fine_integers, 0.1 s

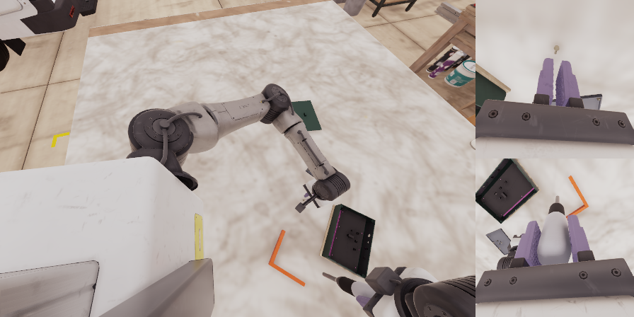R 403 -79 1093, 9 -19 -98, -89 -46 1, 34. L 482 157 797, 3 1 -100, -30 96 0, 8. Base. Camera 167 60 1456, 5 42 -91, 99 -12 0
40293,-7938,109269,25760,-15606,2754,3429,48178,15746,79658,-4655,30775,45,826,0,0,0

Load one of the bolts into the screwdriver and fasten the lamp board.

40345,-7933,109375,25763,-15608,2744,1348,48576,15681,77914,-4772,30746,49,913,0,1,0
